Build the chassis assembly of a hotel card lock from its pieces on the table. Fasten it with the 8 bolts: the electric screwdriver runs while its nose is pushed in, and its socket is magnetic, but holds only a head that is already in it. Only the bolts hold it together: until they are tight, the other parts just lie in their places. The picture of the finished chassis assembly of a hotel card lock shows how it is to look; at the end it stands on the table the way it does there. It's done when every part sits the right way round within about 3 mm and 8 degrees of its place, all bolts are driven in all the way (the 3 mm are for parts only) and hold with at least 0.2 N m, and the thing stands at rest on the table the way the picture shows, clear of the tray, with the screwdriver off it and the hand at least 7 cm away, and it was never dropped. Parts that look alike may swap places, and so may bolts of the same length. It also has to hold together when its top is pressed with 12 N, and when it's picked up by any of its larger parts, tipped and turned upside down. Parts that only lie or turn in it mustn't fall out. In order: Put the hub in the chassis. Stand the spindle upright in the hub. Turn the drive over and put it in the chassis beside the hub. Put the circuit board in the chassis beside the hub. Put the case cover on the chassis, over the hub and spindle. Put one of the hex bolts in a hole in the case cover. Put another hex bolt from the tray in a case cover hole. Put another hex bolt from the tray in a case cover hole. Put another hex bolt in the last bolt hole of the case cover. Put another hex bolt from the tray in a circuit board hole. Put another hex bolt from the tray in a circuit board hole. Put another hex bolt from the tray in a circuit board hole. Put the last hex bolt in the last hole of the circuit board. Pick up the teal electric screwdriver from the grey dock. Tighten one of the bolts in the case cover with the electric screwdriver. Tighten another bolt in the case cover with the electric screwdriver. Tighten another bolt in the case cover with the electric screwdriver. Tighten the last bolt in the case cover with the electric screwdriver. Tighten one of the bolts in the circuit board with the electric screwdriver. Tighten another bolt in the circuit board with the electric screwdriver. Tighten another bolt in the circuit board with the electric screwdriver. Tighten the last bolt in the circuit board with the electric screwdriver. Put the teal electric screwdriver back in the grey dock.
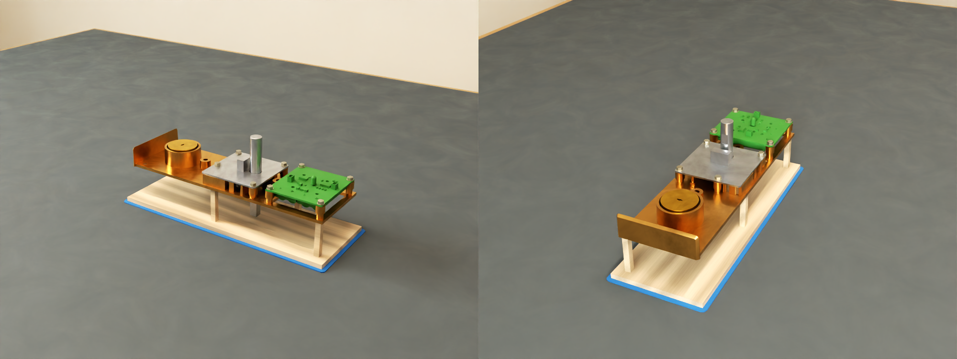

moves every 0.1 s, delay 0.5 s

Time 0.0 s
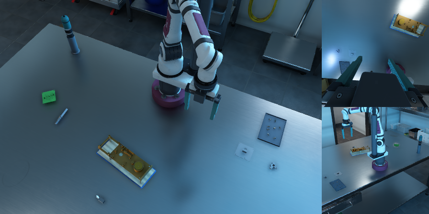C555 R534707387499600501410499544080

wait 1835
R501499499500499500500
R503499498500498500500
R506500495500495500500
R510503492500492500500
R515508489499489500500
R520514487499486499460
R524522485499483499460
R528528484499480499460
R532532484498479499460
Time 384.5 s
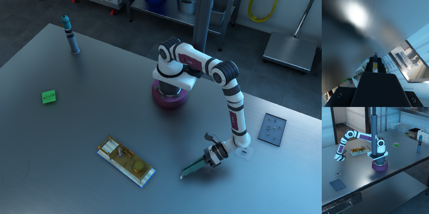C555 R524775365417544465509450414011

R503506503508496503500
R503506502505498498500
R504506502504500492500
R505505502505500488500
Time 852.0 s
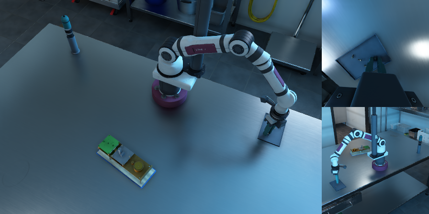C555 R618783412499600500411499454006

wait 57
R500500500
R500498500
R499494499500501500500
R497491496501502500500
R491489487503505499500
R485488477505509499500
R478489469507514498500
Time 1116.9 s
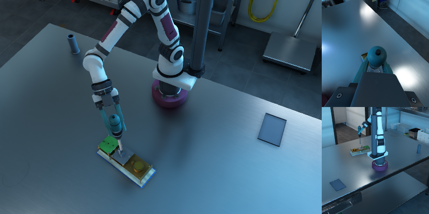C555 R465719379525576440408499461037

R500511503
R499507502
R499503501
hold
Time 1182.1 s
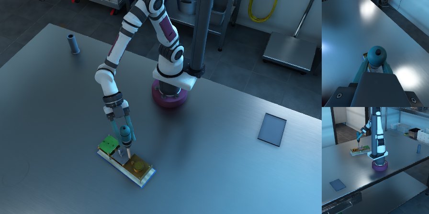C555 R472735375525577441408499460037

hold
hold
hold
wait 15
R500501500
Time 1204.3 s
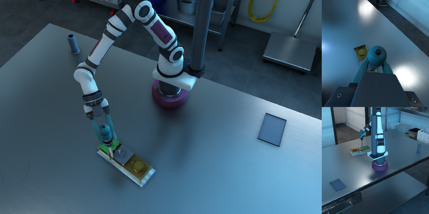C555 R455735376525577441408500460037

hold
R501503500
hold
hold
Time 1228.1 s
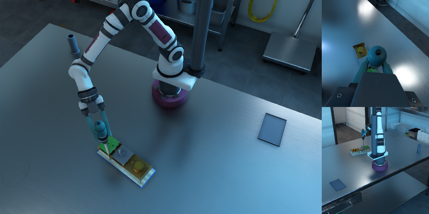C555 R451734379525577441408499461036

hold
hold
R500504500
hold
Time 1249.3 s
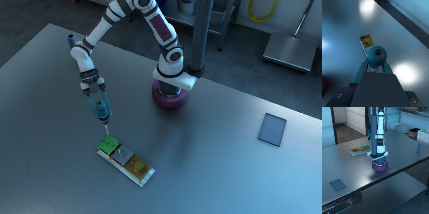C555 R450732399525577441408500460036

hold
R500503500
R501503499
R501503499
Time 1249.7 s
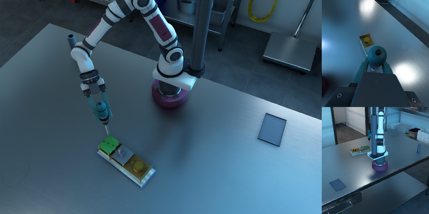C555 R450733399525577441408500460036

hold
R500503500
hold
R500503500
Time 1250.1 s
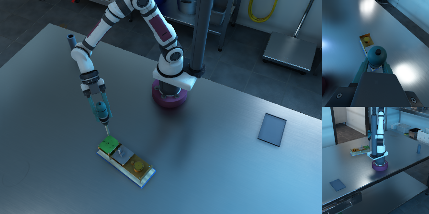C555 R449733399525577441408500461036

hold
hold
hold
hold
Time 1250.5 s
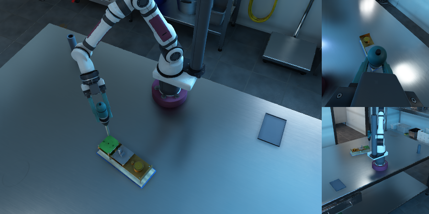C555 R450734399525577441408500461036

R500503499
hold
hold
hold
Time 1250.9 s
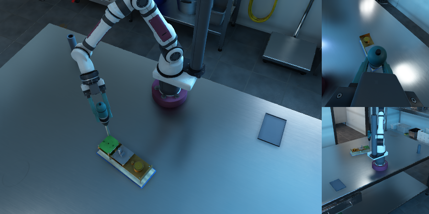C555 R450734399525577441408500461036

hold
R500503500
hold
hold
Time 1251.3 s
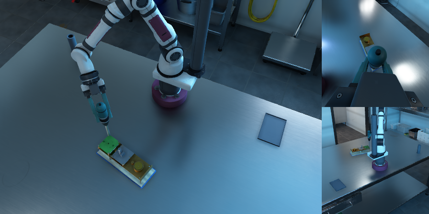C555 R449734399525577442408500461036

R500503499
hold
R501503500
hold
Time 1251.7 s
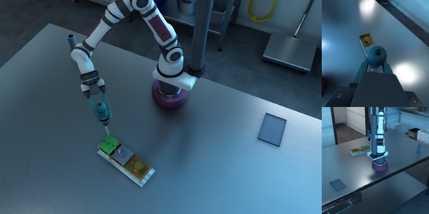C555 R449734399525577441408500461036

R500503500
hold
R500503500
hold
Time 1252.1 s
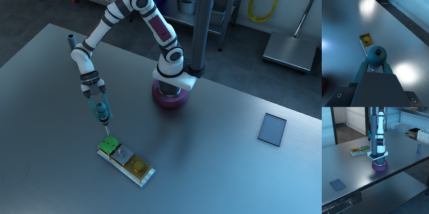C555 R449734399525577442408500461036

hold
hold
hold
hold
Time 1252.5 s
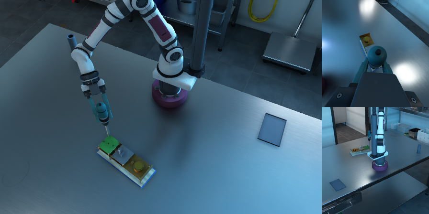C555 R449734399525577441408500461036

hold
hold
hold
hold
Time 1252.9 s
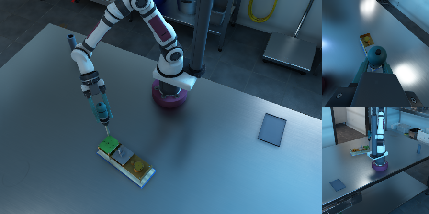C555 R449734399525577441408500460036

hold
hold
hold
hold
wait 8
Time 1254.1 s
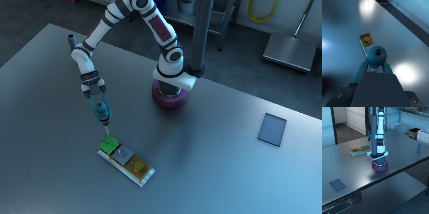C555 R450734399525577441408500461036

hold
hold
hold
hold
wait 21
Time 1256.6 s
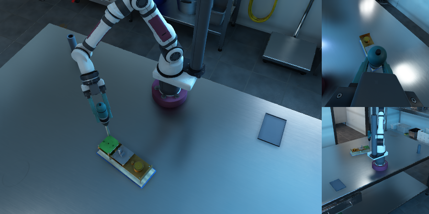C555 R449734399525577441408500461036

hold
hold
hold
hold
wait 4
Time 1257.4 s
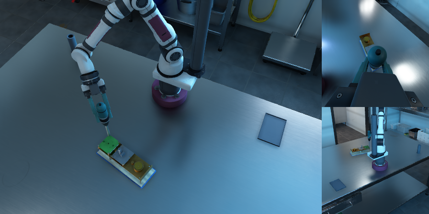C555 R449734399525577441408500461036

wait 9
R500502500
R500501500
R500498500
R501495500
R502493499
R504491496
R511490490
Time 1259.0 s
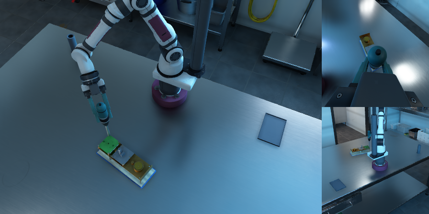C555 R449734399525577441408500461036

R519492485
R521494484
R518495486
R513495491
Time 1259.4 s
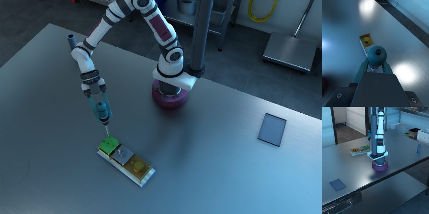C555 R450732398525577442408500461036

R508497495
R504498498
R501499499
hold
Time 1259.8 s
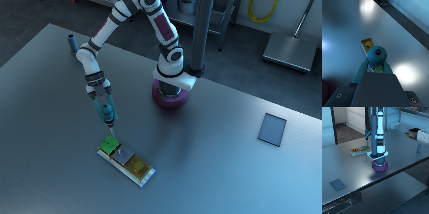C555 R458730392525577442408500461036

hold
hold
hold
hold
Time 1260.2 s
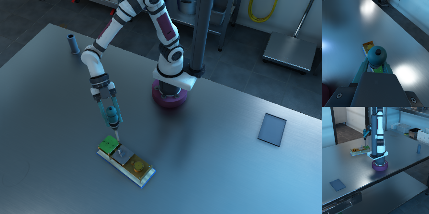C555 R460729391525577441408500460036

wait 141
R500501500
R500503500
R500505500
R500506500
R500505500
R500503500
R500503500
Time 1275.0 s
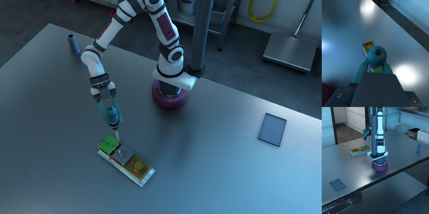C555 R460729390525577441408500460036

hold
R500503500
R500504500
R500505501
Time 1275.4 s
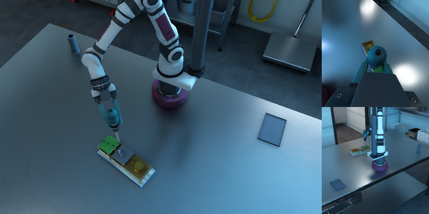C555 R460732390525577441408500460036

R501505501
hold
R500504500
R500503500
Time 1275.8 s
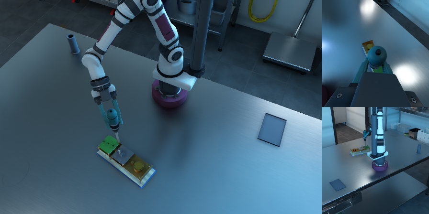C555 R460732390525577441408500461036

R500503499
hold
R500503500
hold
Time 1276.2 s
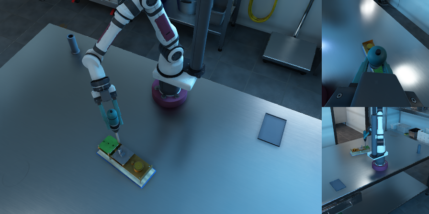C555 R460733391525577441408500461036

hold
hold
hold
hold
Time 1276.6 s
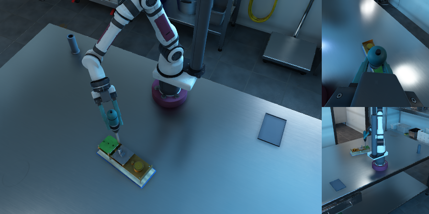C555 R460734390525577441408500461036

hold
hold
R500503500
hold
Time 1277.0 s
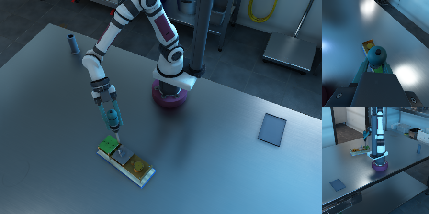C555 R460734391525577441408500461036

hold
hold
hold
R500503499
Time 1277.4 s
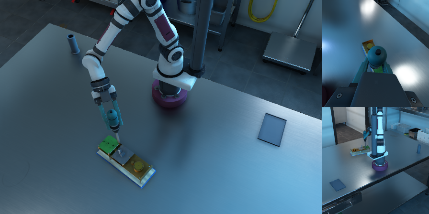C555 R460734391525577441408500461036

hold
hold
hold
hold
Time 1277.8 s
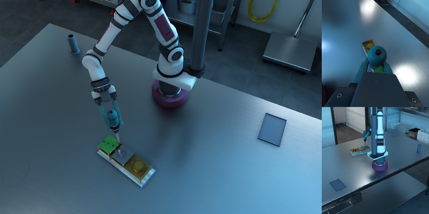C555 R460734391525577441408500461036

hold
R500503500
hold
hold
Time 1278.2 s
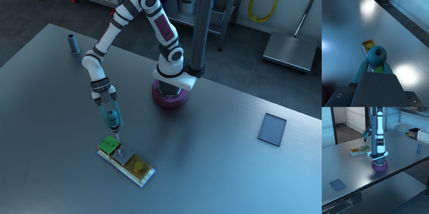C555 R460734390525577441408500461036

hold
hold
hold
R500503500
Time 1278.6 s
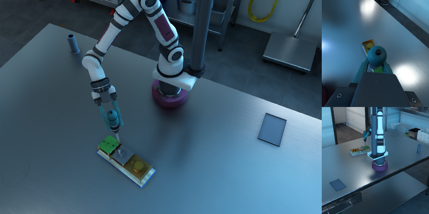C555 R460734390525577441408500461036

hold
hold
R500503499
hold
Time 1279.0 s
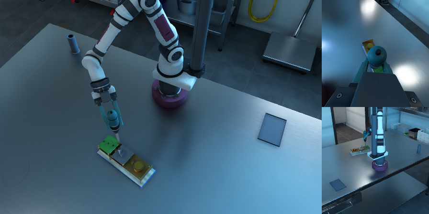C555 R460734391526577441408500460036

hold
hold
hold
hold
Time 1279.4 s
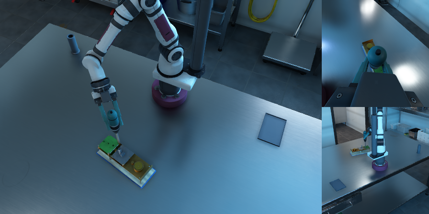C555 R460734391525577441408500461036

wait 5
R500502500
R500501500
R500499500
R500497499
R500495499
R500493499
R497489499
R492488499
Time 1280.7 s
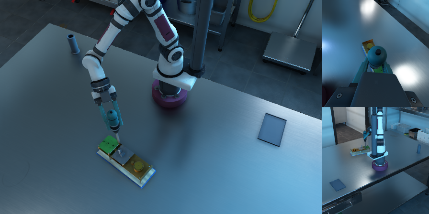C555 R460734391525577441408500460036

R484491498
R476494496
R471497495
R470498494
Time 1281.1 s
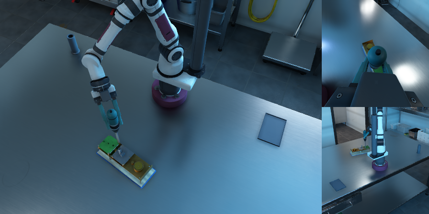C555 R459731390525577441408500460036

R473499495
R478499496
R484498497
R489499498
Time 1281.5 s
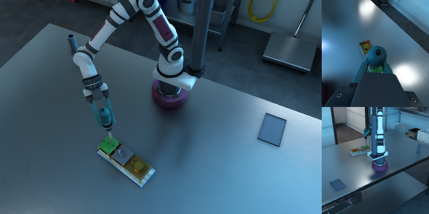C555 R451729389526577442408500460036

R494499500
hold
hold
hold
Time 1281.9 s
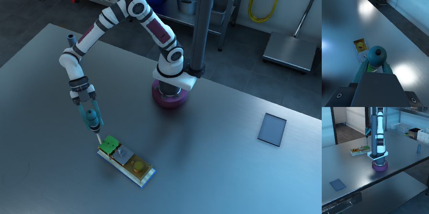C555 R442729387525577442408500460036

hold
hold
hold
hold
hold
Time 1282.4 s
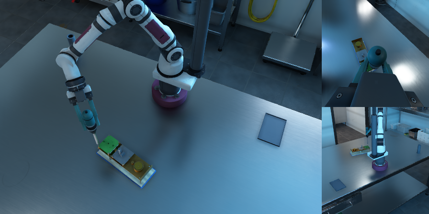C555 R440729387525577441408500461036

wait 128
R500501500
R500503499
R500505499
R500507499
R500506500
R500504501
R500502501
R500502500
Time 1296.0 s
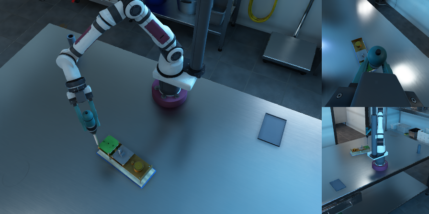C555 R440730386525577441408500460036

R500503500
R500504500
R500504500
R500505500
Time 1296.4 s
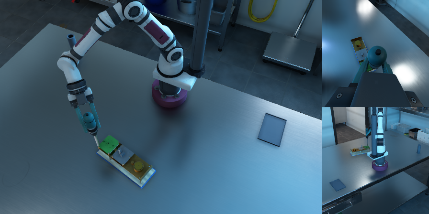C555 R440732386525577441408500461036

hold
R500505500
hold
hold
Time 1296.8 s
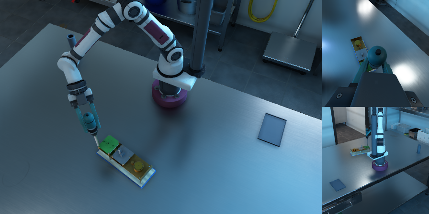C555 R440733386525577441408500461036

hold
hold
R500504500
hold
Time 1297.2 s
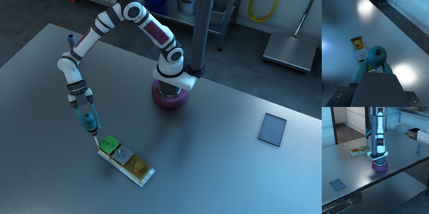C555 R440733387525577441408500461036

R500504500
hold
hold
R501503500
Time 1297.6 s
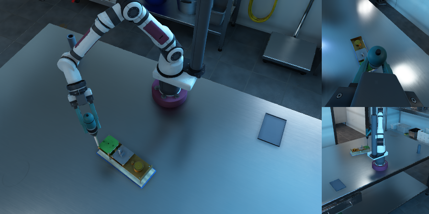C555 R440733387525577441408500461036

hold
hold
hold
hold
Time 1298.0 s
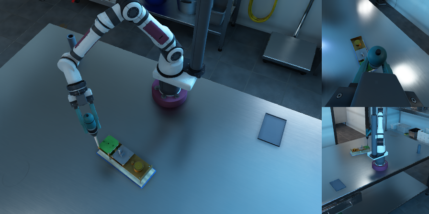C555 R440734387525577441408500461036

R500504500
hold
hold
hold
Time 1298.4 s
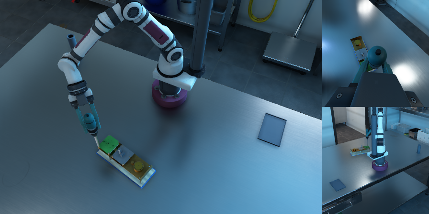C555 R440734387525577441408500461036

hold
hold
hold
hold
